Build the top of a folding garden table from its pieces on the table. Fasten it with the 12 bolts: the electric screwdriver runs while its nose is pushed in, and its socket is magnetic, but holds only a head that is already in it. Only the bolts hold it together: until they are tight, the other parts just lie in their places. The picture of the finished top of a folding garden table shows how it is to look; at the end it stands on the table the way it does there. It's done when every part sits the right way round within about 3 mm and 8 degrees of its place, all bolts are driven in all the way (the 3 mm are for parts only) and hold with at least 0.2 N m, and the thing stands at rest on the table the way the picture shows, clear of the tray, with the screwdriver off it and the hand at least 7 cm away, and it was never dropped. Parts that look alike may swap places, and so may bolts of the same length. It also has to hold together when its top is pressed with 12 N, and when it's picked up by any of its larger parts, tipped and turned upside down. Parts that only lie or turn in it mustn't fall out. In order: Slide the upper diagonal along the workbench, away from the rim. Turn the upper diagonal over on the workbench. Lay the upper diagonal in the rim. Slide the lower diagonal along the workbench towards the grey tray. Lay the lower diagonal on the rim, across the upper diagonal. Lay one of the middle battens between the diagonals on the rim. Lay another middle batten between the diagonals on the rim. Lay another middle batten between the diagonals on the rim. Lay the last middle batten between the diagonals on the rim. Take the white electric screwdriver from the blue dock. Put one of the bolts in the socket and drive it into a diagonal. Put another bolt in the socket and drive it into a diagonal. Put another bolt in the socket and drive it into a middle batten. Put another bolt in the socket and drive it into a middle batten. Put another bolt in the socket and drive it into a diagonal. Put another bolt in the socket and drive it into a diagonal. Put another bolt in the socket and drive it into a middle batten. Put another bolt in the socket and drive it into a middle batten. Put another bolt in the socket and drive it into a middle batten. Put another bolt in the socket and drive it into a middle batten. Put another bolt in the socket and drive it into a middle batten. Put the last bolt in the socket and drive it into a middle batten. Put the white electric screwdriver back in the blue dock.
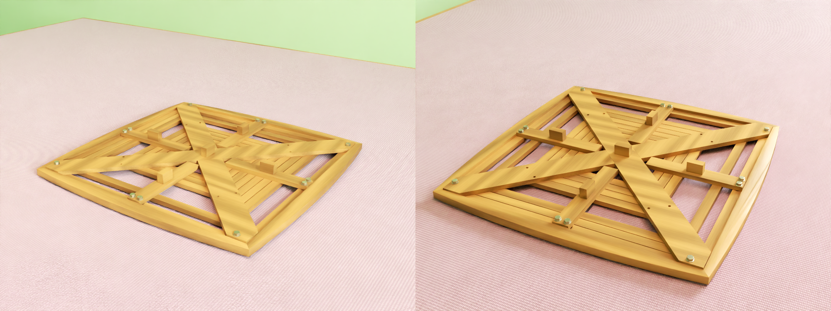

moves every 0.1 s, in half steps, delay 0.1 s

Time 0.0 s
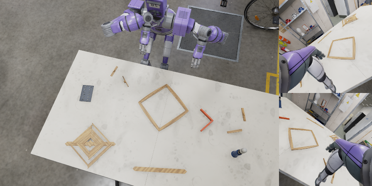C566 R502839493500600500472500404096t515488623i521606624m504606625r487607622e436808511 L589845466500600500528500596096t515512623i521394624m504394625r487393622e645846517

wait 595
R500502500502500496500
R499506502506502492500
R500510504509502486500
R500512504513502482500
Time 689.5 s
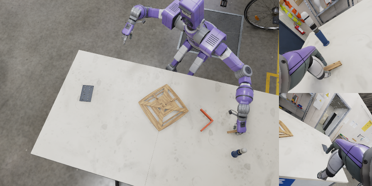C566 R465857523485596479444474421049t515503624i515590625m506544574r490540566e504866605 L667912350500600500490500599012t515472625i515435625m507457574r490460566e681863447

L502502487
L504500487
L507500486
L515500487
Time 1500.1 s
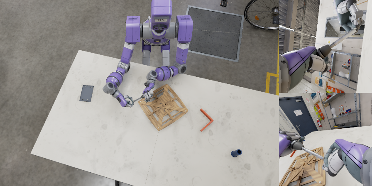C566 R476890403581557512515500401000t518541606i519553607m507545565r490543558e455894484 L508868394532525409563567540000t535436602i520462567m505462566r490465560e571897481

R502500501 Li500492491
R502500501
R502500501
R500502500 Lr500493493
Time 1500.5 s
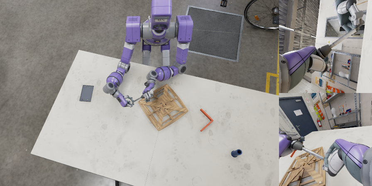C566 R476890403581557512515500401000t518541606i519553607m507545565r490543558e455894484 L508868394532525409563567540000t535436602i520462567m505462566r490465560e571897481

R496506500
R494508499
R492508498
R492508498
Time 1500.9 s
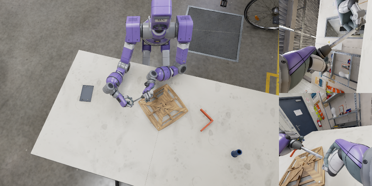C566 R475891403581557513515500401000t518541606i519553607m507545565r490543558e454894485 L508868394532525409563567540000t535436602i520462567m505462566r491465560e571897481

R492508498
Li501492490
R497502501
hold
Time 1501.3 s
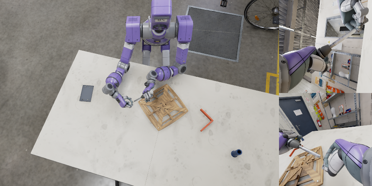C566 R474892403581557513515500401000t518541606i519553607m507545565r490543558e454894485 L508868394532525409563567540000t535436602i520462567m505462566r491465560e571897481

R500500500
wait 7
Lm500492493
Lr499493492
hold
Lm500492494
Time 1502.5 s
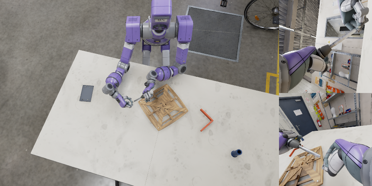C566 R474892403581557512515500401000t518541606i519553607m507545565r490543558e454894485 L508868394532525409563567540000t535436602i520462566m506463566r490465560e571897481

hold
hold
Lr499492493
hold
hold
Li501492491r500492494
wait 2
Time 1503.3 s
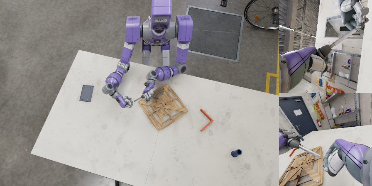C566 R474892403581557512515500401000t518541606i519553607m507545565r490543558e454894485 L508868394532525409563567540000t535436602i520462566m506463566r490465560e571897481

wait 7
R502498501
R504494502 Lr499493493
R508492502
R508492502
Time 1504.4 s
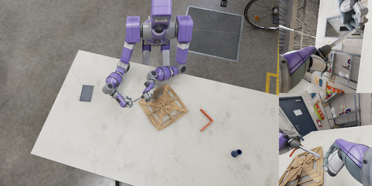C566 R475892403581557512515500401000t518541606i519553607m507545565r490543558e454894485 L508868394532525409563567540000t535436602i520462567m506463566r490465560e571897481

R508490502 Lm499492495
R508492502
R504494500
R503498499
